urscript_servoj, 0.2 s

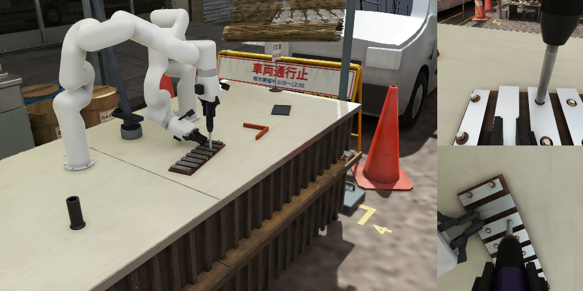R joints 27 18 23 102 -8 62 -27, 434 72 194, 0 0 -100, 98 -19 0, 28. L joints 76 21 -6 148 -90 65 168, 359 91 41, 90 24 -37, 26 -97 0, 13. Camera 1492 -1143 757, -58 70 -41, 78 63 -3
servoj([0.4733, 0.3086, 0.3938, 1.7747, -0.1336, 1.0809, -0.4685]) # right
rq_move(174) # right
servoj([1.3270, 0.3613, -0.1057, 2.5900, -1.5634, 1.1424, 2.9384]) # left
rq_move(218) # left

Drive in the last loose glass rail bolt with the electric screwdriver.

servoj([0.4712, 0.3085, 0.3929, 1.7985, -0.1338, 1.0533, -0.4688]) # right
rq_move(255) # right
servoj([1.3193, 0.3736, -0.1075, 2.5905, -1.5775, 1.1199, 2.9491]) # left
